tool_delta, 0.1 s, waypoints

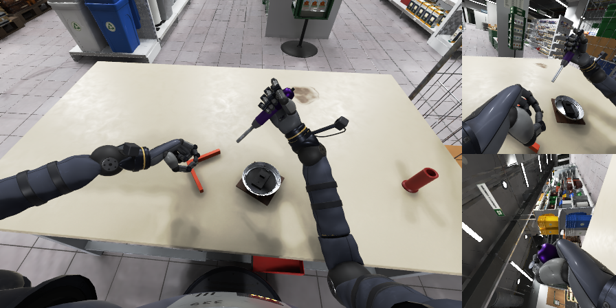R 87 281 424, -70 -71 -3, -9 5 99, 0, tips 34 60 105, 20 36 72, 6 35 71, -9 32 64, -22 31 61. L -99 475 321, 75 63 -19, -33 10 -94, 0, tips 18 -41 106, 19 -53 107, 7 -44 65, -10 -42 57, -22 -41 52. Base. Camera 1358, 0 80 60, 100 0 0

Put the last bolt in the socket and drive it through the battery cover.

R501500501500500500500t500514492i501508479m500508480r499509489l499509489 L522429559528537475501t501497498i500503499m500500500r500500500l501502501 B500500499
